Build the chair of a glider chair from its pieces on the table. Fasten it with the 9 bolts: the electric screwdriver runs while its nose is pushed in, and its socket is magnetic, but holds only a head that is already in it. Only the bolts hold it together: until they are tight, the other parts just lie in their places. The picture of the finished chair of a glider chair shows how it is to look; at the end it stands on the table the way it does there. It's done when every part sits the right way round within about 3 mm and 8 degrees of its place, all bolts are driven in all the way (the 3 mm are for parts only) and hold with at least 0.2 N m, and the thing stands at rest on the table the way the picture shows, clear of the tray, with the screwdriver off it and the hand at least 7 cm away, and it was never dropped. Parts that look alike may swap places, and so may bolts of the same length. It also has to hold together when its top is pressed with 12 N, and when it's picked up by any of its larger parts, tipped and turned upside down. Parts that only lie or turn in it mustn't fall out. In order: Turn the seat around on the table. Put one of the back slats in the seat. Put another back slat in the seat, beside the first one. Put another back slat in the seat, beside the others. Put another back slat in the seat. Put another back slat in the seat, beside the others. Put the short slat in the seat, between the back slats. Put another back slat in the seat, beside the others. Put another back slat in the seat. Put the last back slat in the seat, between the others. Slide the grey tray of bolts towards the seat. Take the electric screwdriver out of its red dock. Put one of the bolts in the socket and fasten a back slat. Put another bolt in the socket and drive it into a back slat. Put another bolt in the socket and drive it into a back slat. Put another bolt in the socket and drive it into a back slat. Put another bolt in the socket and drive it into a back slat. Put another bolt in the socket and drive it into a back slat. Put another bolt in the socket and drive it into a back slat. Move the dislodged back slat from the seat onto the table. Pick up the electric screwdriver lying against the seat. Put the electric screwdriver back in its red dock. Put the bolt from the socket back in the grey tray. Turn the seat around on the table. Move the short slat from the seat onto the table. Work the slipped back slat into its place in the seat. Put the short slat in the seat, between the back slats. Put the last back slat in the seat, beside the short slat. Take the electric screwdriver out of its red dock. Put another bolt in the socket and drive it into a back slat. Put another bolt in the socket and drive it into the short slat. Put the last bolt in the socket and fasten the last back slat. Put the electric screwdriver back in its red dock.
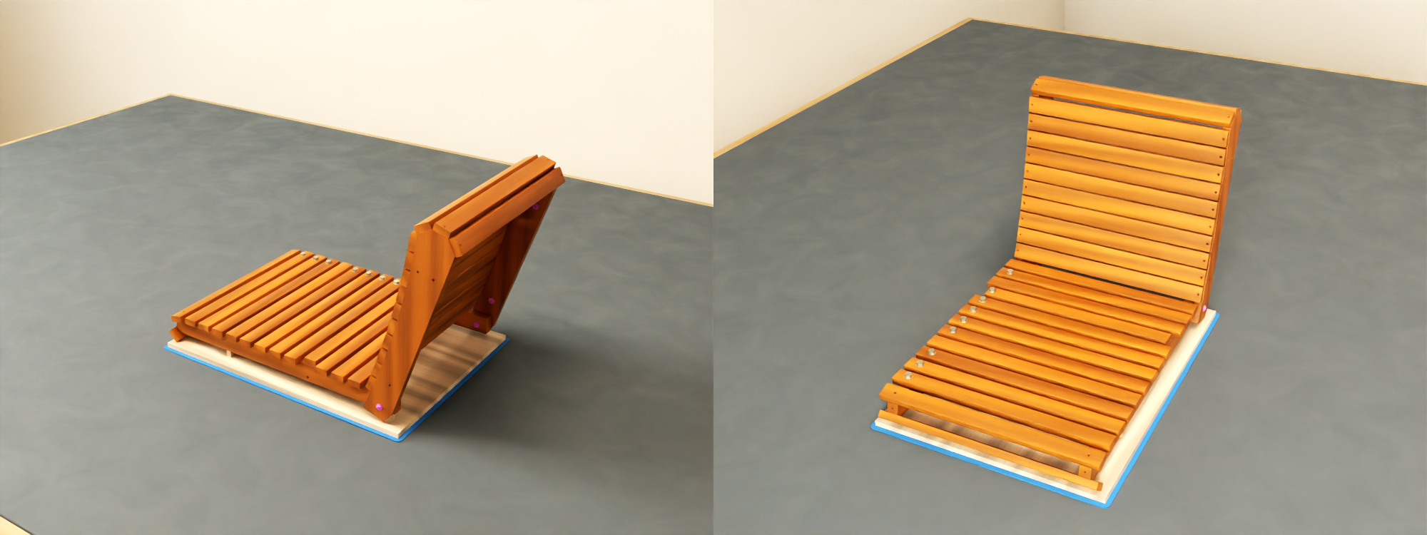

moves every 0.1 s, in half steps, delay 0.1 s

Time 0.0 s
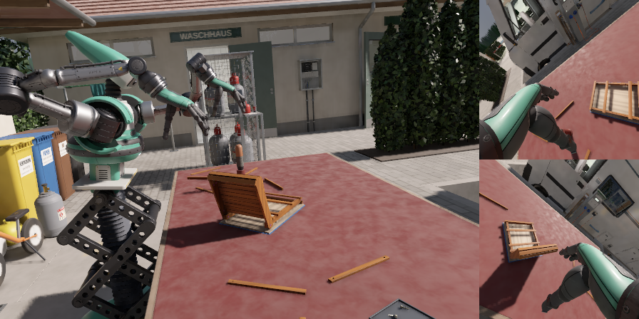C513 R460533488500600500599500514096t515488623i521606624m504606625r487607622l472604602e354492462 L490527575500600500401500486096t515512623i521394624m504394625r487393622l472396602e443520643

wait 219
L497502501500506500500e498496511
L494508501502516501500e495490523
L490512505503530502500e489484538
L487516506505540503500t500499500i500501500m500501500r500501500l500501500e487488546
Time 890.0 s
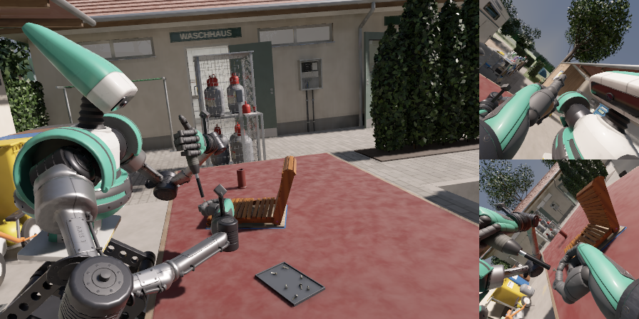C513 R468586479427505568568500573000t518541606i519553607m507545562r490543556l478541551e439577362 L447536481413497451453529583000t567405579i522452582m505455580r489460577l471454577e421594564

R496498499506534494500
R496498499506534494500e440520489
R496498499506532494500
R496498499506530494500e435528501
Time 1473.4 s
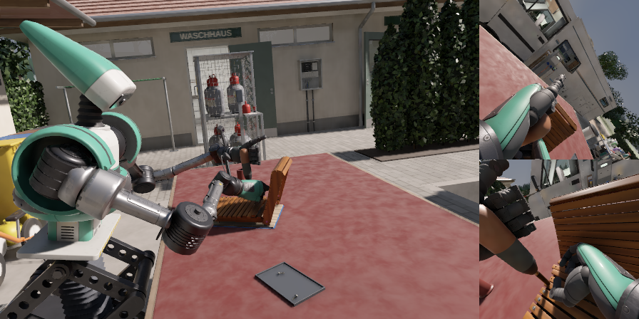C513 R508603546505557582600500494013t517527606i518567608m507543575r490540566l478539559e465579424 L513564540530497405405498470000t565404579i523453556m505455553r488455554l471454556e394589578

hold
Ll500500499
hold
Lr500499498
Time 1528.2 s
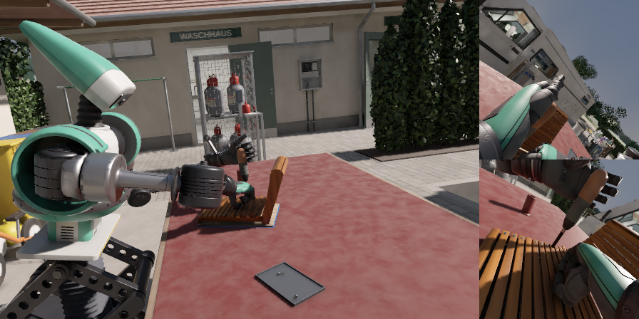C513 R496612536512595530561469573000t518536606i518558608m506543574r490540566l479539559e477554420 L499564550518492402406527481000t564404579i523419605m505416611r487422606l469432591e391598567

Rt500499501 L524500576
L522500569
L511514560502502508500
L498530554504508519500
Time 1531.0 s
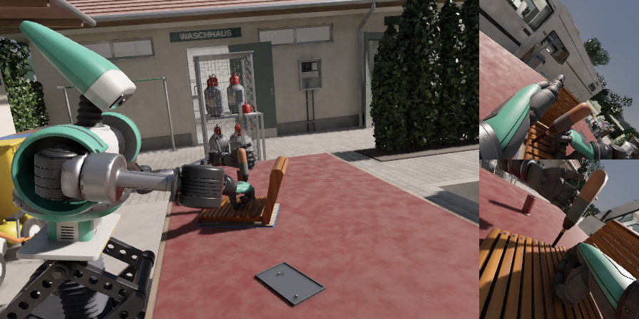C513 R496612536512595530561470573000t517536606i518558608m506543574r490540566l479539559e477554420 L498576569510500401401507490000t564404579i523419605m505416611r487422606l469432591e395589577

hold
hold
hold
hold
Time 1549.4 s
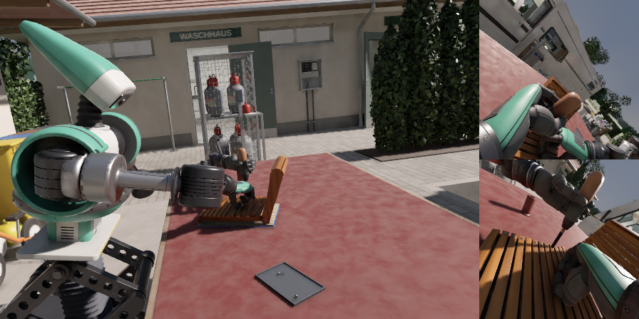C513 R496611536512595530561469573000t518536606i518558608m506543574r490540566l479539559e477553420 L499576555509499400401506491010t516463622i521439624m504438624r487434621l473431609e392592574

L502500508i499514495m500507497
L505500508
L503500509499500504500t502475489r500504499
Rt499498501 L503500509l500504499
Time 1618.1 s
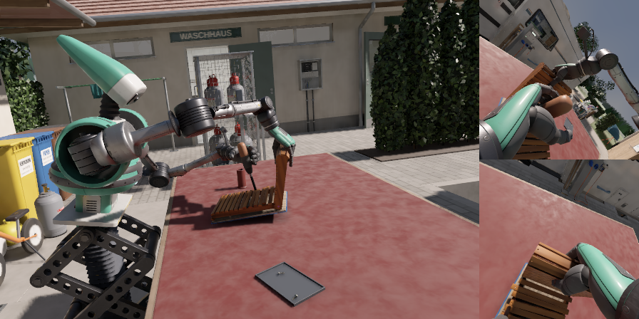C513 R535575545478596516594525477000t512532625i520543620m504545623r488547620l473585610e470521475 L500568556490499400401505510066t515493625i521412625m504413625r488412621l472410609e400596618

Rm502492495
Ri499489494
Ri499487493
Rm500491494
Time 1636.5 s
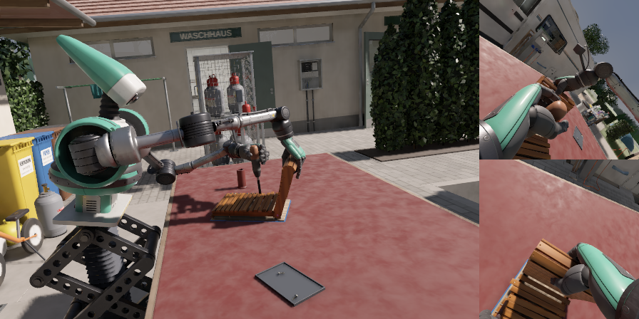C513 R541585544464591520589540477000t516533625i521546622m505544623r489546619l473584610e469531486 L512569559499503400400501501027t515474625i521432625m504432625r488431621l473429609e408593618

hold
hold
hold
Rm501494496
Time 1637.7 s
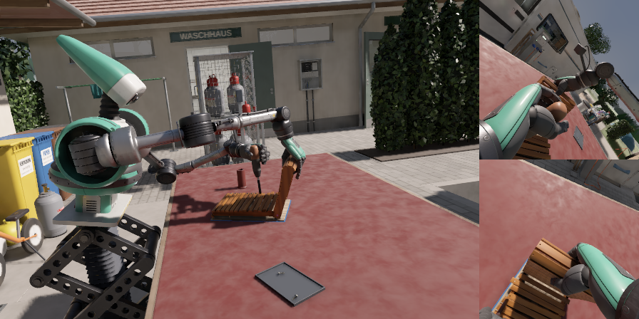C513 R541585544463591520588541477000t515533625i520544621m506545623r489546619l473584610e469532487 L513569559499504400400500501028t515475625i521432625m504432625r488431621l473429609e409593618

Rm499491495
Rm499491495
hold
hold
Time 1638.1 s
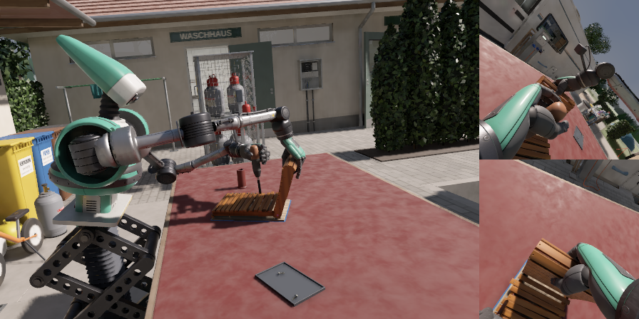C513 R541585544464591520589540477000t516533625i521546622m505545623r488546619l473584610e469531486 L513568559499504400400500501028t515475625i521432625m504432625r488431621l473429609e409593618

hold
hold
hold
hold
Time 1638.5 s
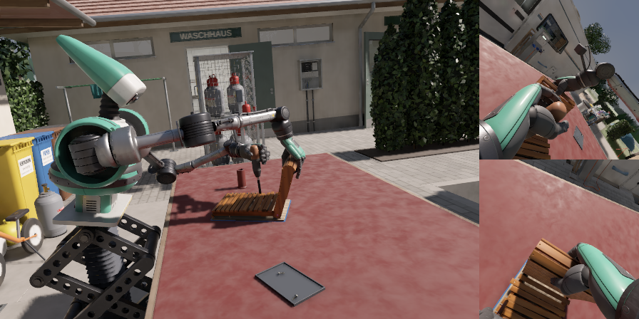C513 R541585544464591520589540478000t516533625i521546622m504545623r489546619l473584610e469531486 L513568559499504400400500501028t515475625i521432625m504432625r488431621l473429609e409593618

hold
hold
hold
hold
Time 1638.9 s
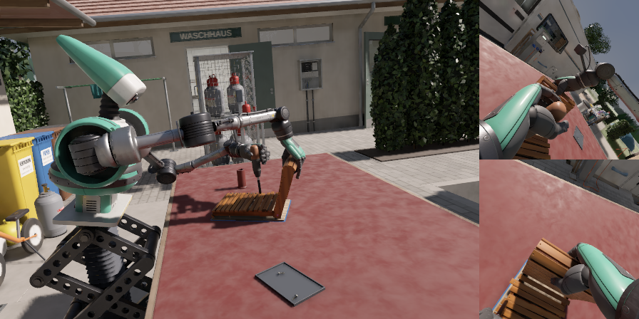C513 R541585544465592519589539478000t516533625i521546622m504545623r489546619l473584610e469531486 L513568559499504400400500501028t515475625i521432625m504432625r488431621l473429609e409593618

hold
L502500501
L503500499
hold
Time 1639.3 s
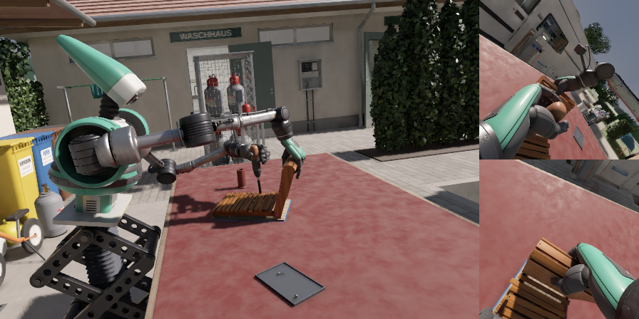C513 R541585544464591519589540477000t516533625i521546622m504545623r489546619l473584610e469531486 L513569559499504400400500501027t515474625i521432625m504432625r488431621l473429609e409593618

Rm501494495 L504500498
Rm501492495 L504500501501500503500
L504500501
L504500501
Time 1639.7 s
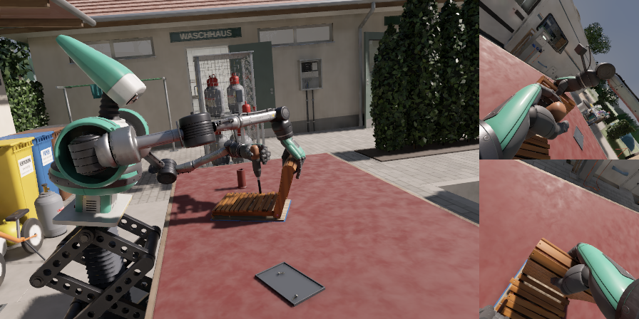C513 R541585544464591519589540478000t516534625i521547622m505545623r488546619l473584610e469531486 L514569559499504400400499501028t515475625i521432625m504432625r488431621l473429609e410592618

hold
hold
hold
hold
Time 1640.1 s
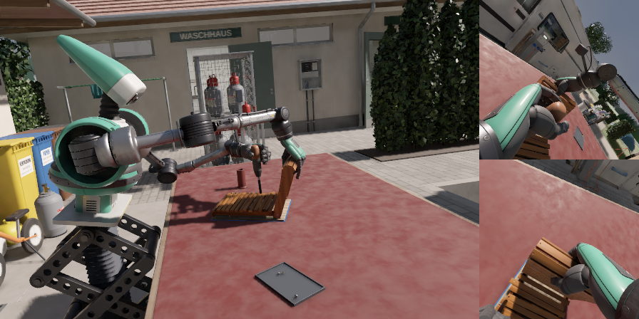C513 R541585544464591519589539478000t516534625i521547622m505545623r489546619l473584610e469531486 L514569559499504400400499501028t515475625i521432625m504432625r488431621l473429609e410592618

hold
Rm500494496
Rm500492495
Rm500491495
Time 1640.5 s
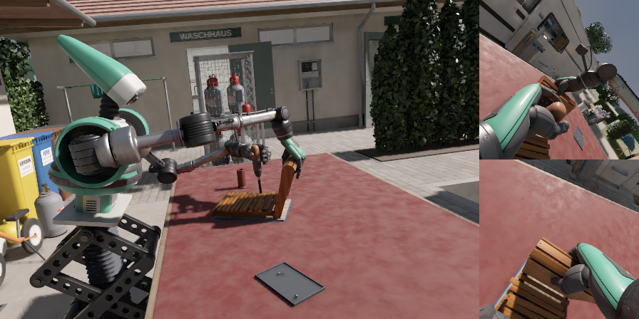C513 R541585544464591520589540477000t516534625i521546622m505545623r489546619l473584610e469531486 L514569559499504400400499501028t516475625i521432625m504432625r488431621l473429609e410592618

hold
hold
Rm500493495
Rm500491495
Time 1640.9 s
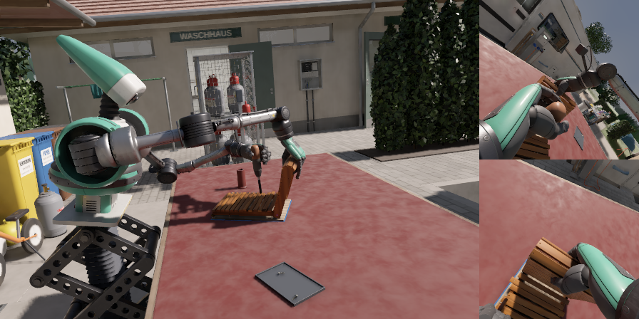C513 R541585544464591520589540477000t516534625i521547622m505545623r489546619l473584610e469531487 L514569559499504400400499501028t515475625i521432625m504432625r488431621l473429609e410592618

hold
hold
hold
Rm500493495 L503498499
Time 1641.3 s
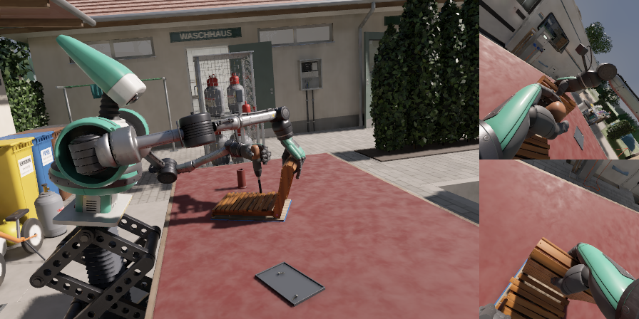C513 R541585544464591520589540477000t516533625i521546622m505545623r489546619l473584610e469531486 L514569559499504400400499501028t515475625i521432625m504432625r488431621l473429609e410592618

Rm500491495
L504498498
L506500499501500503500t500499500
hold
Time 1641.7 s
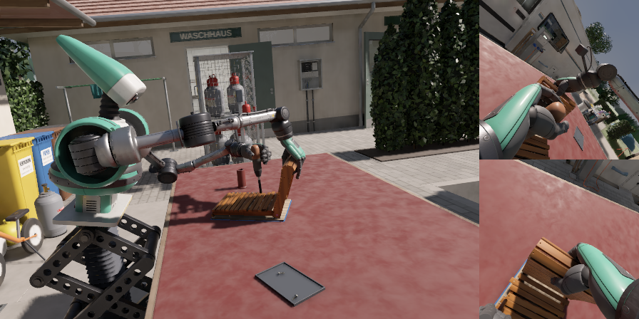C513 R541585544465591520589539477000t516534625i521546622m506545623r489546619l473584610e469531486 L515568559499504400400499501029t515476625i521432625m504432625r488431621l473429609e410592618

L503500499
hold
Rm500491494
hold
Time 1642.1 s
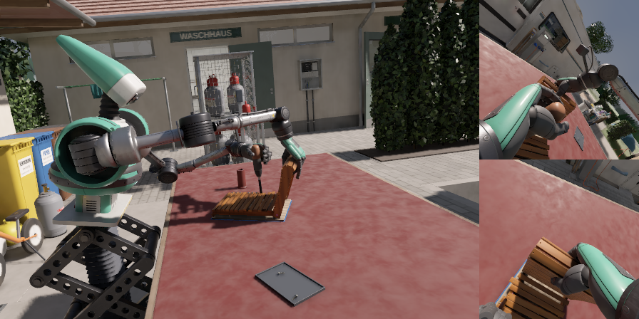C513 R541585544464591520589540477000t516534625i521547622m505545624r489546619l473584610e469531487 L515568558499504400400498501030t515477625i521432625m504432625r488431621l473429609e411592618

hold
hold
hold
Rm501492496
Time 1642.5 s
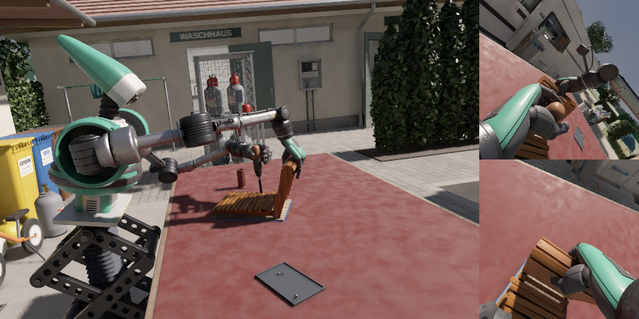C513 R541585544464591520589540477000t516534625i521547622m504545623r489546619l473584610e469531486 L515568558499504400400498501029t515476625i521432625m504432625r488431621l473429609e411592618

hold
hold
Rm501491495
hold
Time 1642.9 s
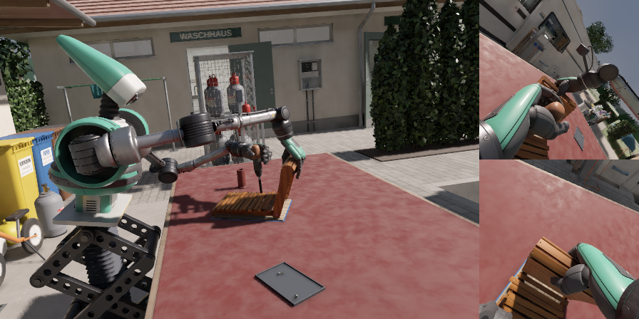C513 R541585544464591520589540477000t517534625i521547622m505545623r489546619l473584610e469531486 L515569558499504400400498501029t515476625i521432625m504432625r488431621l473429609e411592618

hold
Rm502491494
hold
Rm502492495 L503500499
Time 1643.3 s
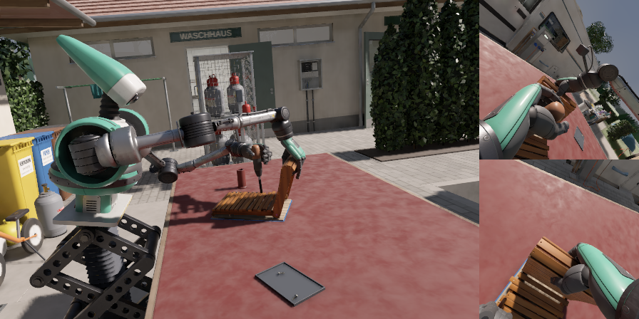C513 R541585544464591520589540478000t517534625i521547622m503545624r488547620l473584610e469531486 L515568558499504400400498501029t515476625i521432625m504432625r488431621l473429609e411592618

hold
Rt505548473 L503500499
L504500498
Rm501495496 L506498499501502503500
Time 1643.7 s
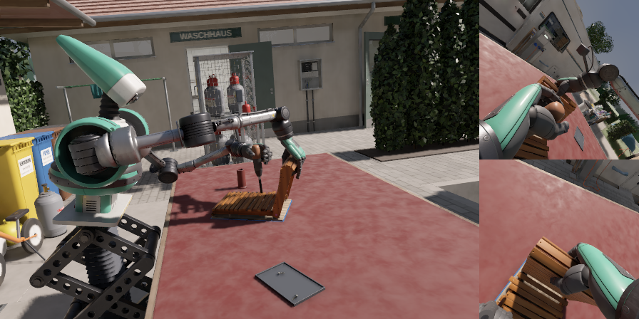C513 R541585544464591520589540477000t517533625i521547622m504544623r488548620l472584610e469531487 L516569558499504400400498501029t515476625i521432625m504432625r488431621l473429609e411592618

Rm502492496
hold
L503500499500500500500
Rm502492495
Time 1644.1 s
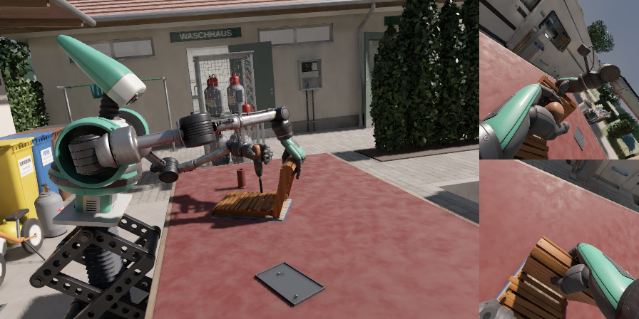C513 R541585544464591520589539477000t517534625i521547622m503544623r488548620l472584610e469531486 L516568558499504400400497501030t515477625i521432625m504432625r488431621l473429609e412591618

hold
hold
Ri498483491
hold
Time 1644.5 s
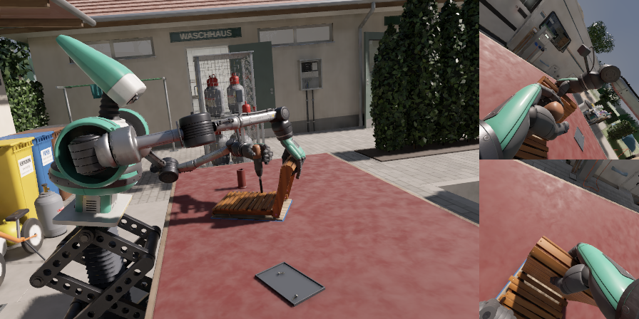C513 R541585544464591519589540478000t517534625i521547622m504544623r489546619l473584610e469531486 L516568558499504400400497501030t515477625i521432625m504432625r488431621l473429609e412591618

hold
Ri498484492
hold
hold
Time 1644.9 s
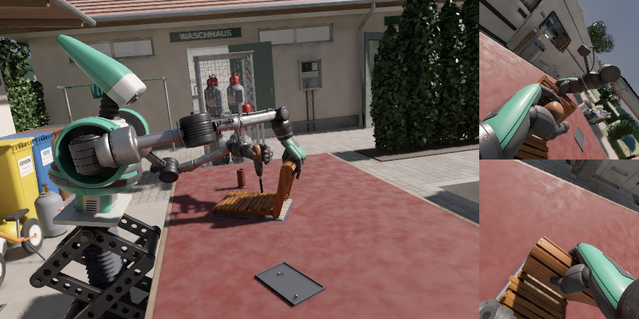C513 R541585544464591520589540477000t518534625i521547622m504545623r489546619l473584610e469531486 L516569558499504400400497501030t515476625i521432625m504432625r488431621l473429609e412591618

Rm501494495
Rm501492495
Rm501494495
Rm501491496
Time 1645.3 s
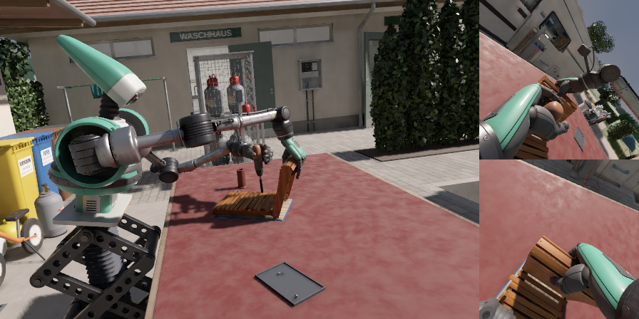C513 R541585544464591520589540477000t518534625i521548623m504545623r489546619l473584610e469531487 L516568558499504400400497501029t515476625i521432625m504432625r488431621l473429609e412591618

hold
Ri498483491 L504500498
hold
Rm501491494 L504498498501500503500
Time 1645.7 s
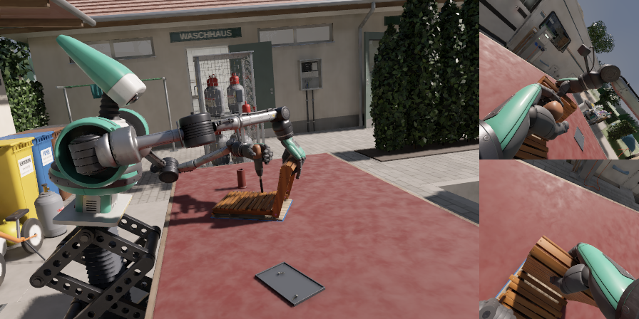C513 R541585544464591520589540477000t519534625i521548623m504545624r489546619l473584610e469531486 L517568558499504400400497501029t515476625i521432625m504432625r488431621l473429609e412591618

L506500499
hold
Rm501492495
L501500498
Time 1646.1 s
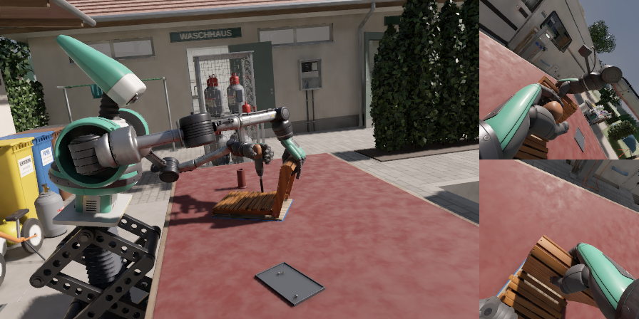C513 R541585544464591520589539477000t518534625i521548623m504545623r489546619l473584610e469531486 L517568558500505400400496500030t515477625i521432625m504432625r488431621l473429609e413591618

hold
hold
Rm501491495
hold
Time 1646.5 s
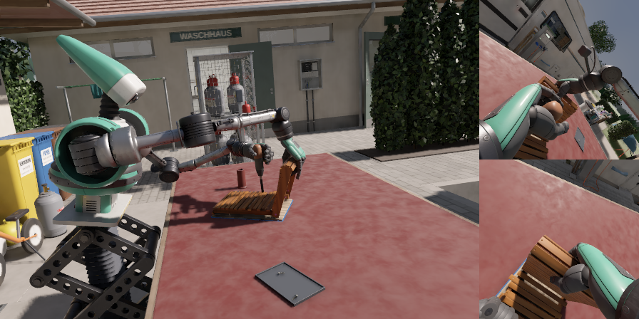C513 R541585544465591520589539477000t518534625i521548623m504545623r489546619l473584610e469531486 L517568558500505400400496500030t515477625i521432625m504432625r488431621l473429609e413591618

L501500498500502500500
Rm500493495
Rm500491495
hold
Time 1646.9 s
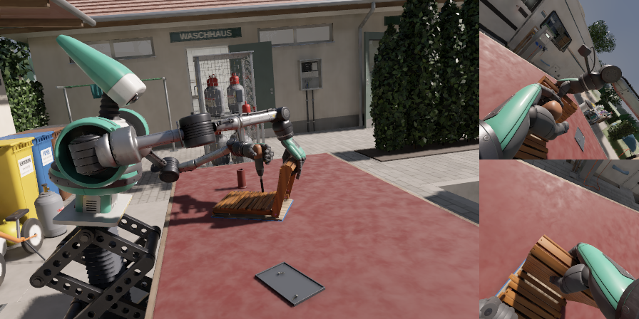C513 R541585544464591520589540477000t519535625i521548623m506545623r489546619l473584610e469532486 L517568558500505400400496500029t515476625i521432625m504432625r488431621l473429609e413591618

hold
Ri498482491m500492495
Rm500491495
Rm501491494
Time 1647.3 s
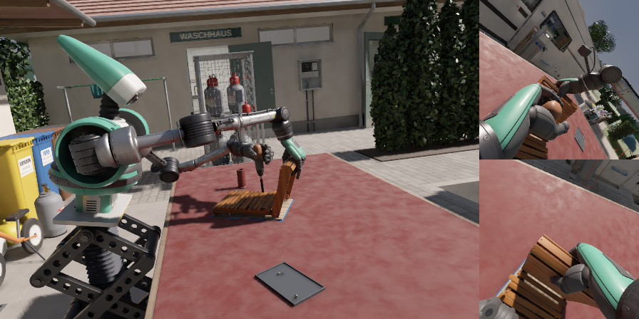C513 R541585544465591520589539477000t519535625i521548623m505545624r489546619l473584610e469531486 L517568558500505400400496500029t515476625i521432625m504432625r488431621l473429609e413591618

hold
Rm500493495
Rm501492495 L500498500
hold
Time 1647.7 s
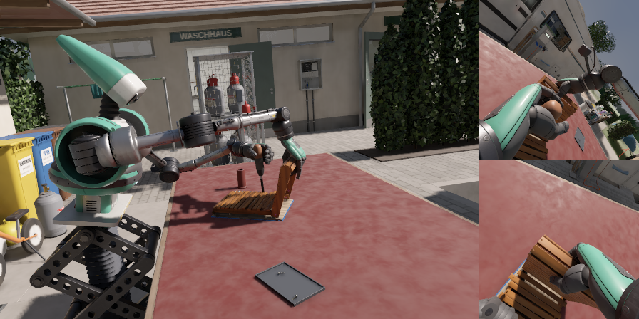C513 R541585544464591520589540477000t519535625i521548623m504545623r489546619l473584610e469531486 L517569558499505400400496500029t515476625i521432625m504432625r488431621l473429609e413591618

Rm499491495
hold
hold
hold
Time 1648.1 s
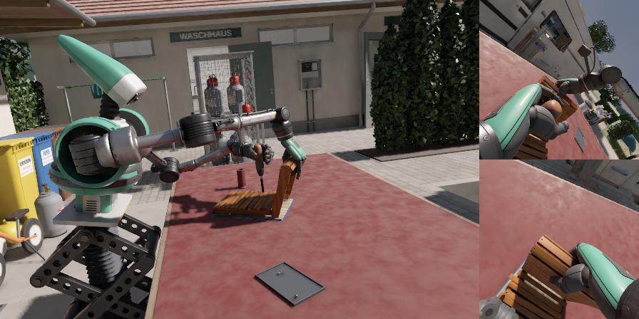C513 R541585544465591520589539477000t519534625i521548623m504545623r489546619l473584610e469531486 L517569558499505400400496500029t515476625i521432625m504432625r488431621l473429609e413591618

Rm501494496
Rm501492496
Rm501492495
hold
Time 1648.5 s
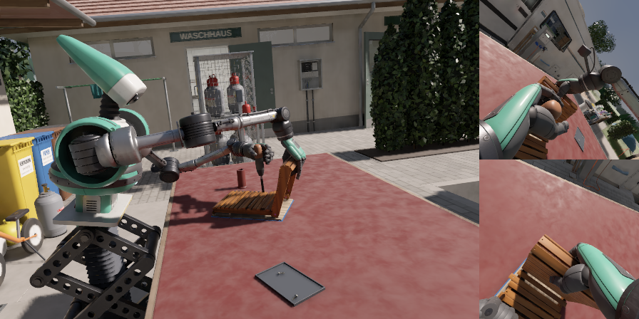C513 R541585544464591520589540477000t519534625i521548623m504545623r488545619l473584610e469532486 L517568558499505400400496500029t515476625i521432625m504432625r488431621l473429609e413591618

Rm501491495
Rm500493495
Rm500491495
Rm501493495
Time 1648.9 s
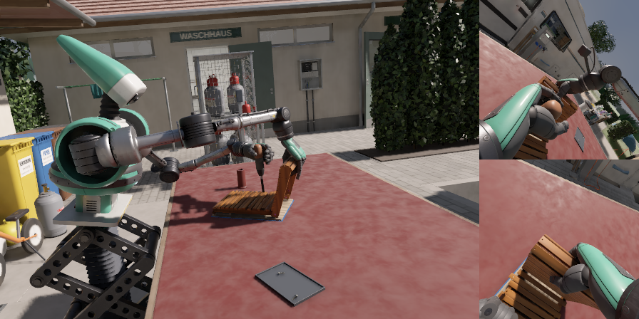C513 R541585544464591520589540477000t519534625i521549623m504545623r489546619l473584610e469532487 L517569558499504400400496500029t515476625i521432625m504432625r488431621l473429609e413591618

Rm502491495
hold
hold
hold
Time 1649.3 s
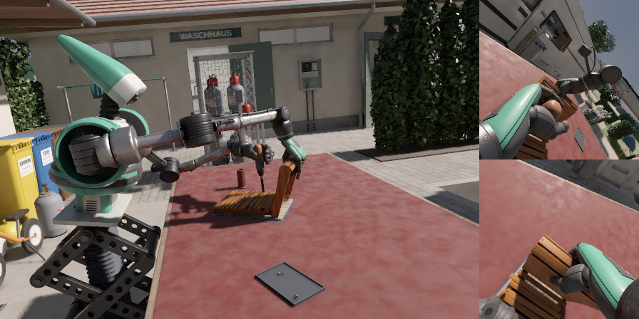C513 R541585544464591520589540477000t519534625i521548623m503545623r488546619l473584610e469531486 L517568558499504400400496500029t515476625i521432625m504432625r488431621l473429609e413591618

Rm502492495
hold
hold
hold
